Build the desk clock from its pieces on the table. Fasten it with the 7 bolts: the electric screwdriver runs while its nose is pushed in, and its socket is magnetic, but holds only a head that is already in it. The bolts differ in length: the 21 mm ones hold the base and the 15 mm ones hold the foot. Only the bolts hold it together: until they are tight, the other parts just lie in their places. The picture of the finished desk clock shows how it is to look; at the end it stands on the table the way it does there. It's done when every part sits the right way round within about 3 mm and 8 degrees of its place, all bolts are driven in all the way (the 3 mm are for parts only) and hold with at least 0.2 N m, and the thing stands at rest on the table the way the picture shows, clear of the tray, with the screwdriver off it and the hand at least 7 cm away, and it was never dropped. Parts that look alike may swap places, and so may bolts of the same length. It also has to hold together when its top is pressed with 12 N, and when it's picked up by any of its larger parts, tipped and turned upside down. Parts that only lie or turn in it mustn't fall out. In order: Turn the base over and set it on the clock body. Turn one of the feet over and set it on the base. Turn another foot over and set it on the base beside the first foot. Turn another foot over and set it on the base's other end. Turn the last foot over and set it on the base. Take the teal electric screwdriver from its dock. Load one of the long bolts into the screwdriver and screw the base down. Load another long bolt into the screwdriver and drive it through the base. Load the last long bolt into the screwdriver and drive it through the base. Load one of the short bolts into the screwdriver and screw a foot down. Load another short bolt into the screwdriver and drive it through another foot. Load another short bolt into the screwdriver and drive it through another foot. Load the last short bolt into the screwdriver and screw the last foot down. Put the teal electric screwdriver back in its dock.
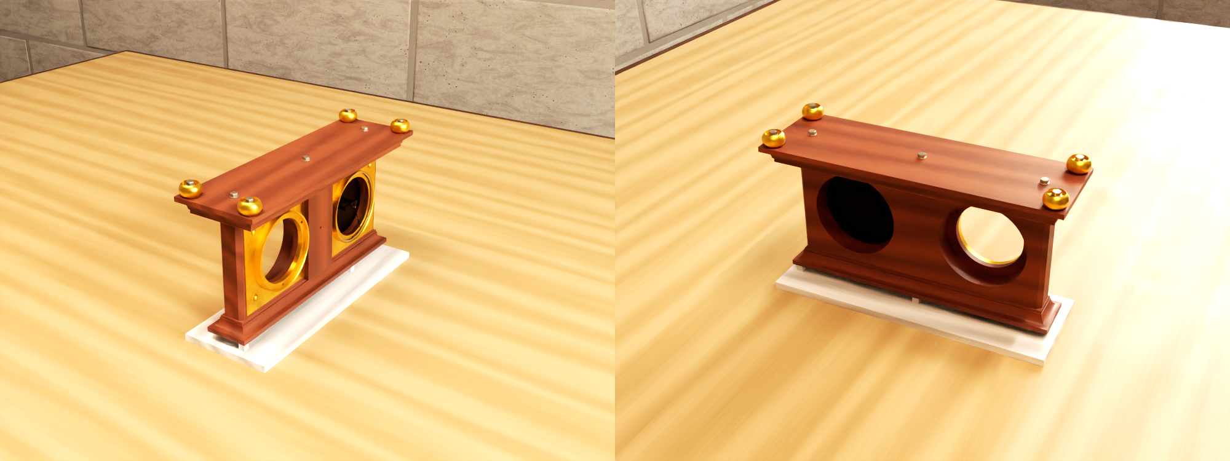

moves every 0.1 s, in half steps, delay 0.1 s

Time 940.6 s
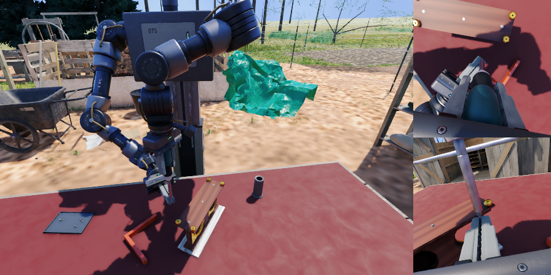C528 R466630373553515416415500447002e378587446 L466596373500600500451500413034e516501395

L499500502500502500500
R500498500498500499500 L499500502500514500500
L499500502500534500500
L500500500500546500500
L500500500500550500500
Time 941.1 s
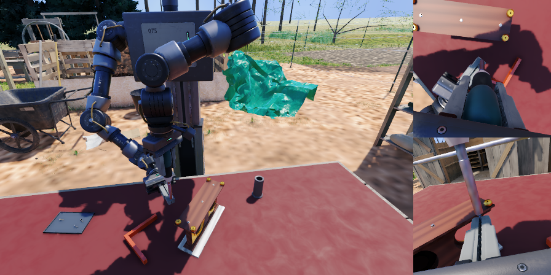C528 R465630373553515416415499447002e379587446 L466597373500600500439500421034e516500395

hold
L500498500500504500500
L500498500500502500500
L500498500500524500500
L500498500500544500500
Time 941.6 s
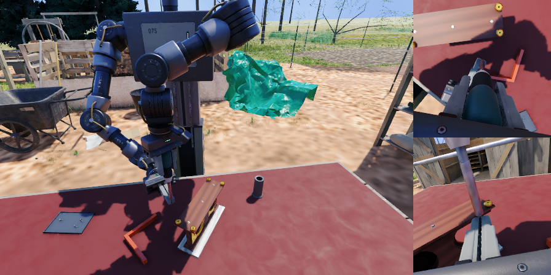C528 R465630373553514416415500447002e379587446 L466597373500600500425500433034e515500396

L500496500500550500500e492482502
hold
L499498502500502500500
L499498502500502500500
L500498500500524500500
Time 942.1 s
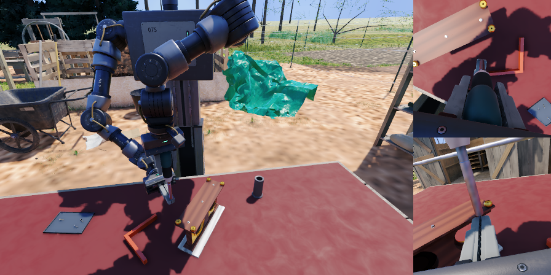C528 R465630374553514416415499447001e379586446 L466597373500600500412500452034e514498396

L500498500500544500500
L499498502500550500500
L499496502
L499496502500502500500
L500496500500502500500
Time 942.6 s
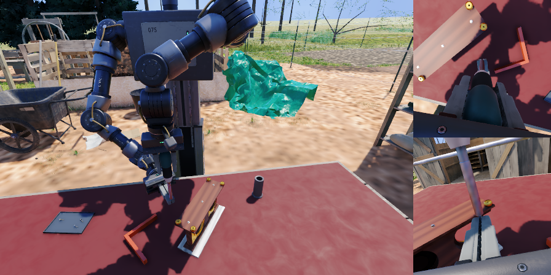C528 R465630374553514416415500447002e379586446 L465597373500600500402500479034e513496396

L500498500500524500500
L500498500500544500500e491484504
L501498503500550500500
L501498503
L502498501500502500500
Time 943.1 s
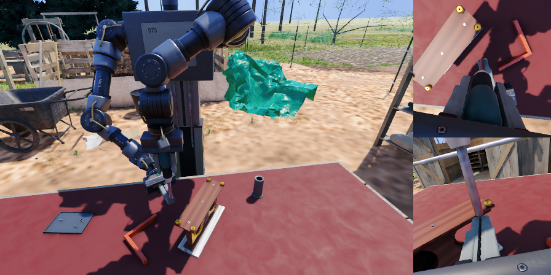C528 R465630374553515416415500447001e379587446 L465597373500600500400500504034e512494397

L503500499
L503502499501498498500
hold
hold
hold
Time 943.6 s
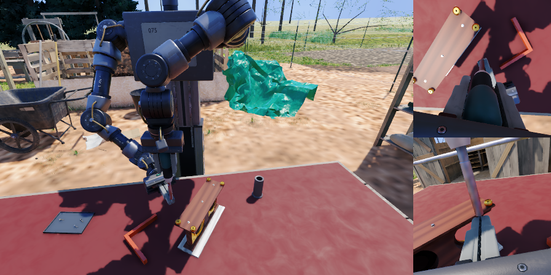C528 R465630373553515416415499447001e379587446 L466598373500600501400500503034e512494396

hold
hold
hold
R500498500
hold
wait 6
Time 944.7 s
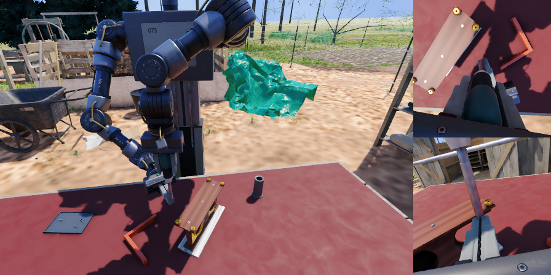C528 R466630373553515416415499447001e379586446 L466598373500600501400500503034e512494396

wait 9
R500498500500500500515
hold
hold
R499500502
hold
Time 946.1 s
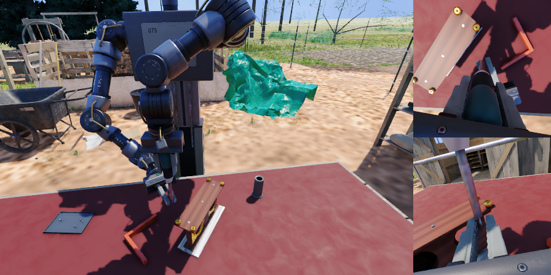C528 R465630373553515416415500447016e379586446 L466598373501600501400501503034e512495397

hold
hold
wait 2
L500496500499500502500
hold
L500498500
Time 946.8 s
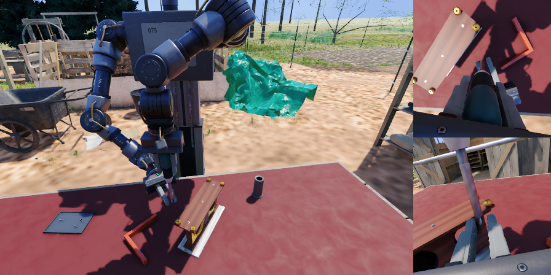C528 R465630373553515416415500447016e379586446 L466598373500600500400500503034e512494396

hold
hold
hold
hold
hold
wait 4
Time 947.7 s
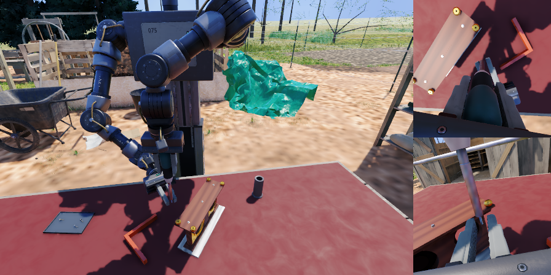C528 R465630373553515416415500447016e379586446 L466598373500600500400500503034e512495396

hold
hold
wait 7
L499494502
R499498506 L499490502
R495498511 L500482500
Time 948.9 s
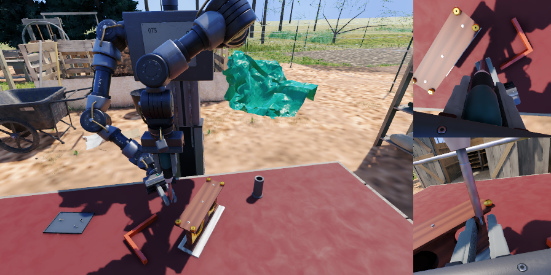C528 R465630373553515416415500447016e379586446 L466597373500600500400500503034e512494397

R492500514 L500476500
R488500516 L500472500
R488500519 L499470502
R479500522507500497500 L499468502
R466502524513502494500 L500468500
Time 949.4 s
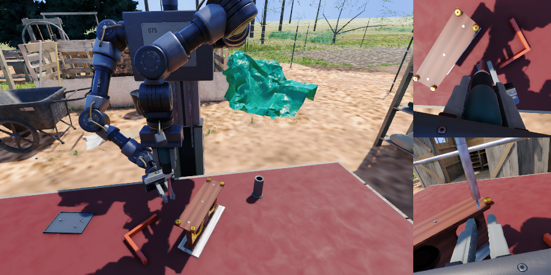C528 R463630377553515416415500447016e375587448 L465592373500600500400500503034e513490397

R440508522523504489500 L505476489
R414516518537508483500 L514488469
R393520509550514479500 L524506446
R385520504560518476500e388446502 L531524427
R383520499566524473500 L530536432e491546495
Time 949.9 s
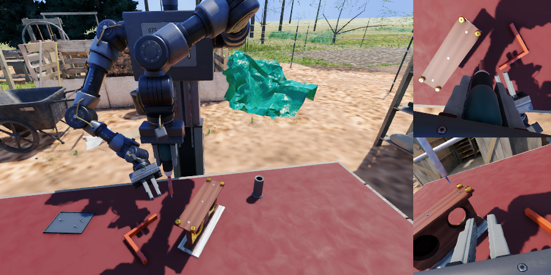C528 R445633381550532420413525456016e354580450 L469589366500600501400500503034e513491397

R383522499571530473500 L523538451
R387522501575536473500 L513530475
R385520504576542476500e430422495 L505516491
R384520506575550478500 L502506501
R378522507575558481500
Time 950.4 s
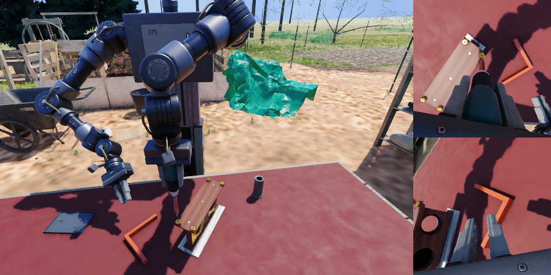C528 R417638382539566436418556508016e334564450 L473596357500600500400500503034e512497396

R378524507572560486500
R379520503569564491500
R379520503566566496500e498458461
R379520506560568502500 L500498500
R381518507555566506500
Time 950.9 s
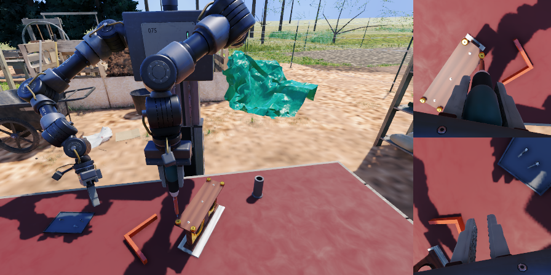C528 R387643383521592466446540574016e330553444 L472597357500600500400500503034e512497396

R382518509549564509500
R384518506542558512500
R390526507535552512500
R411532504528542512500
R441540504518528509500
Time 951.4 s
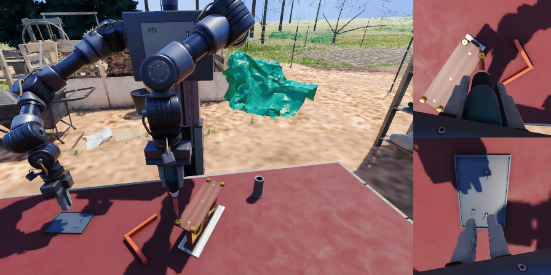C528 R361647384505600492486509599016e333551438 L472597357500600500400500503034e512497396

R471536501510514506500
R489526503
R499512502501502503500
hold
hold
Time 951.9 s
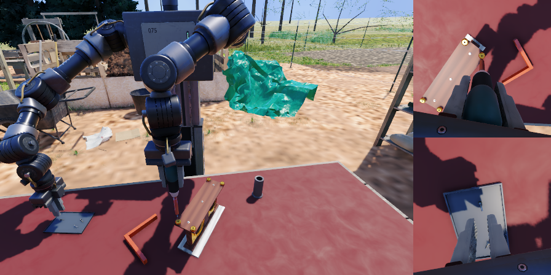C528 R353655385499600501499499600016e339554435 L473597357500600500400500503034e512497396

hold
hold
hold
hold
hold
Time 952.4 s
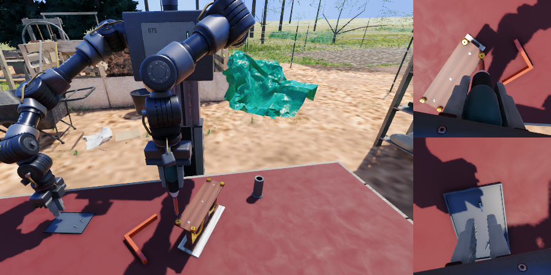C528 R353655385499600501499499600016e339554435 L472597357500600500400500503034e512497396

hold
hold
hold
hold
hold
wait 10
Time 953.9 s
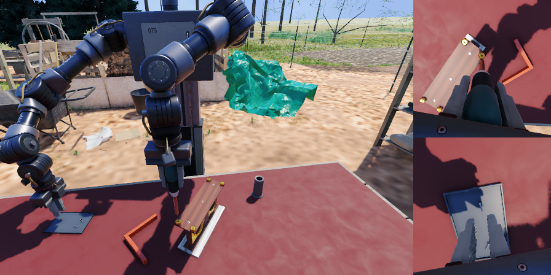C528 R353655385499600501499499600016e339554435 L472597357500600500400500503034e512497396

hold
hold
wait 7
L501500498
L503502495
L502504492e498516499
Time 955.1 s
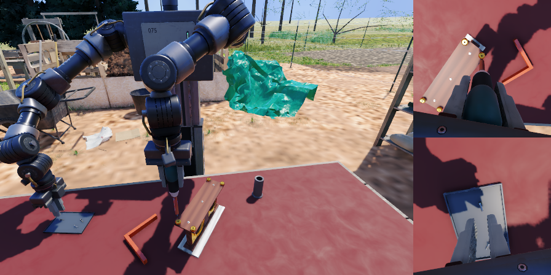C528 R353655385499600500499499600016e339554435 L473597357500600500400500503034e512498396

L504506490
L502506492
L502506497
L500504500e498514499
Re498498499 L500504500
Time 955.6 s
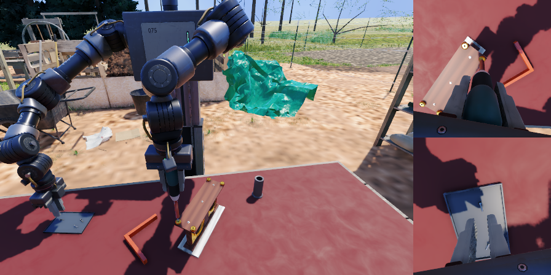C528 R353655385499600501499499600016e339553434 L473599355500600500400500503034e511501396

L500504500
L502506501
L498498499
hold
L499502502
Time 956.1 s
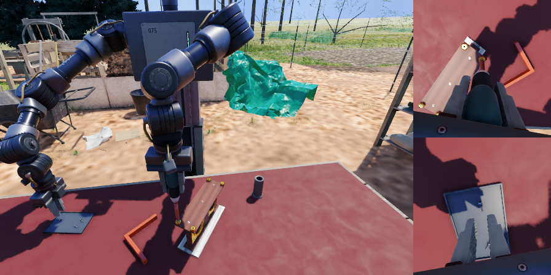C528 R353655385499600501499499600016e339553434 L473600355500600500400500503034e511504396

L500504500
L499506502
L499506502
hold
L501502503
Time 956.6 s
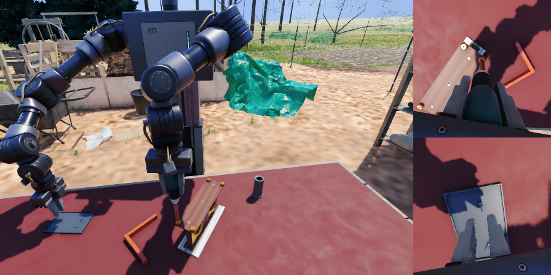C528 R353655385499600501499499600016e339553434 L473602355500600500400500503034e511505396

hold
L500502500
L500504500
L500506500
hold
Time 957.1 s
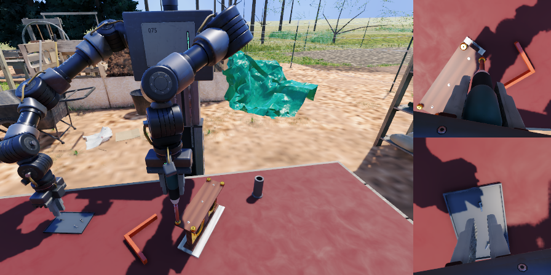C528 R353655385499600500499500600016e339553434 L473602355500600500400500503034e511505396

L500498500
hold
hold
hold
hold
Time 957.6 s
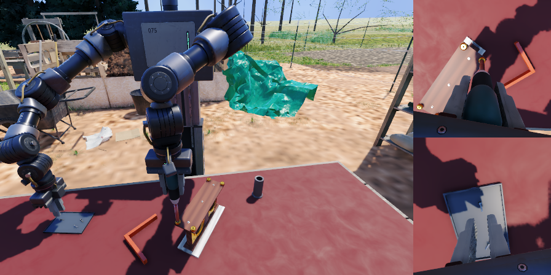C528 R353655385499600500499500600016e339553434 L473602355500600500400500503034e511505396

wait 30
R500500500500500500494
R500502500 L500502500
R500504500 L500506500
R499508502 L500510500
R499510502 L500514500
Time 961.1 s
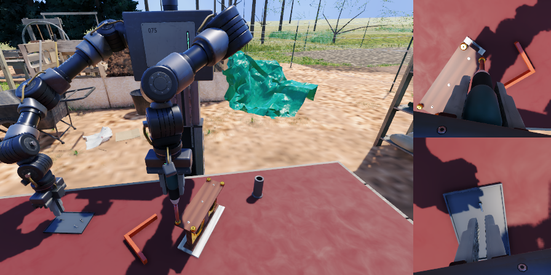C528 R353655385499600500499500600010e339554434 L473602355500600500400500503034e511505396

R500512500 L500512500
R499514497 L500510500
R499514497 L500510500
R498512499
R497512501
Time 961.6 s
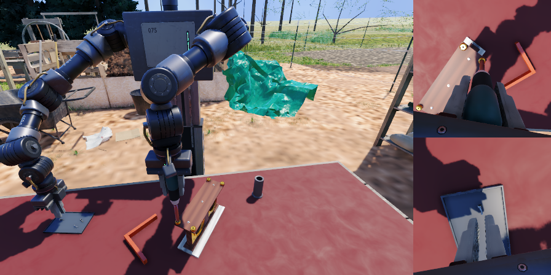C528 R353658385499600500499500600010e341555434 L473603355500600500400500503034e510506396

R499514502 L500510500
R500514500
R501514498
R501512498
R501512498
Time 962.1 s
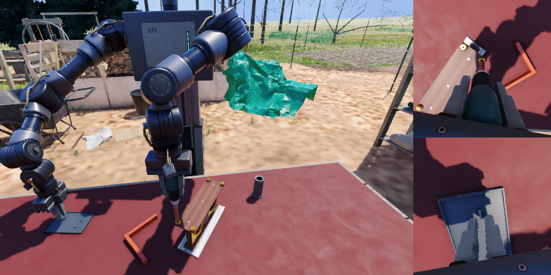C528 R352661385499600501499499600010e343557434 L473603355501600500400501503034e510506396

R501510498 L500510500
R501510498
R498508499 L502510501
R498508499
R501508498 L500510500
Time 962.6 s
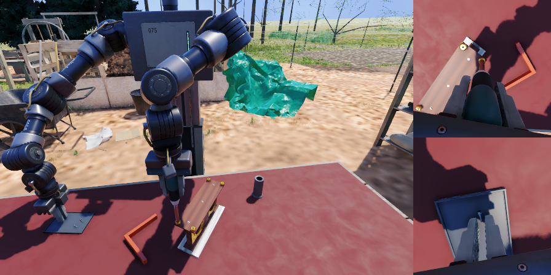C528 R352664385499600500499499600010e345558433 L473603355500600500400500503034e511506396

R501508498
R501506498 L500510500
R500504500
R503504499 L500510500
R500504500
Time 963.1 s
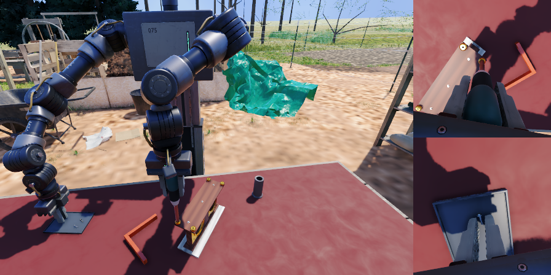C528 R353665385499600500499500600010e346559433 L473603355500600500400500503034e510506396

R501504498 L500510500
hold
L502510501
R500502500500500500490
hold
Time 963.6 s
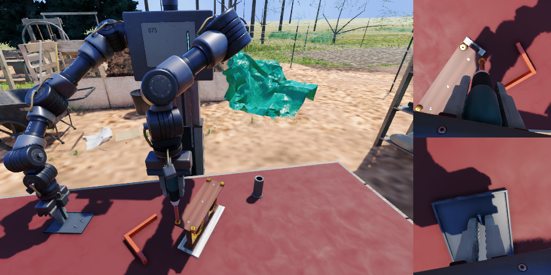C528 R353665385499600500499500600010e346559433 L473603355500600500400500503034e511506396

hold
hold
hold
hold
L500510500
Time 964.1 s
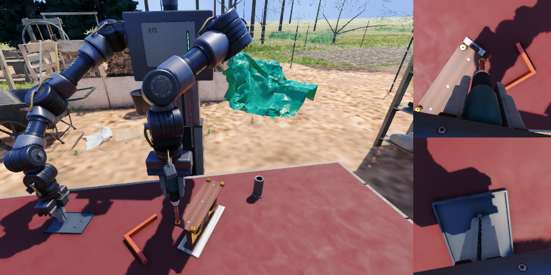C528 R353665385499600500499500600002e346559433 L473604355500600500400500503034e511506396

hold
hold
hold
hold
L500510500
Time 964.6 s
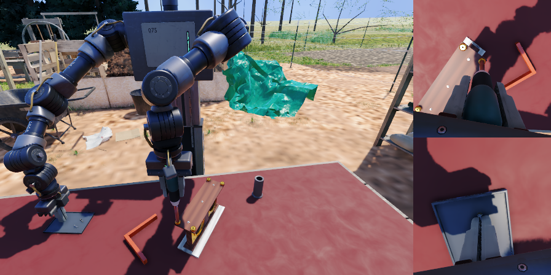C528 R353665385499600500499500600002e346559433 L473604355500600500400500503034e510507396

hold
hold
hold
hold
hold
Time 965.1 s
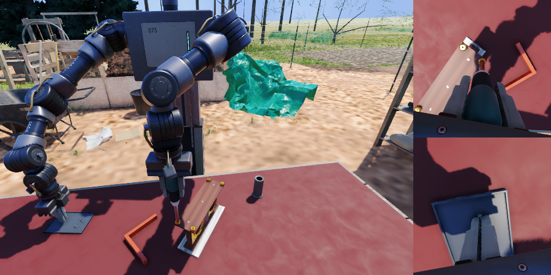C528 R353665385499600500499500600002e346559433 L473604355500600500400500503034e510507396

hold
hold
hold
L500510500
L500508500
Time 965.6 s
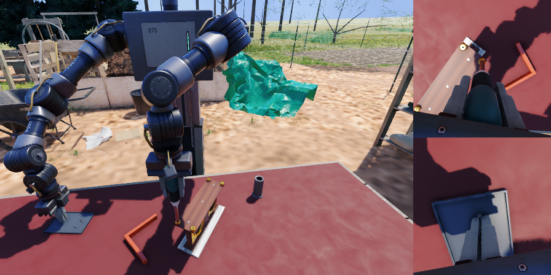C528 R353665385499600500499500600002e346559433 L473604355500600500400500502034e510507396

hold
hold
hold
hold
hold
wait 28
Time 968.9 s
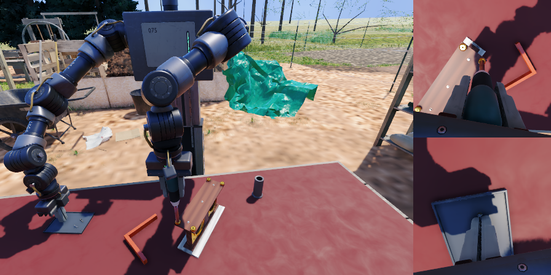C528 R353665385499600500499500600002e346559433 L473604355500600500400500503034e510507396

hold
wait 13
R501500498 L500506500
R499496497 L500500500500494500500
R499490497 L500496500500492500500
R498484499 L500494500502492501500
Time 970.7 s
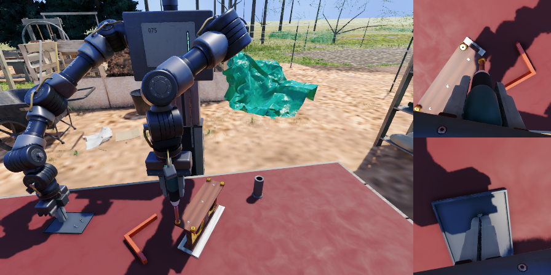C528 R353665385499600500499500600002e345559433 L473603355501600500400501500034e510506396

R500480500 L503496499
R500478500498498499500 L502492501
R506474501498496496500 L502488501
R518470502496490495500 L500486500
R542466500490482494500 L499484502
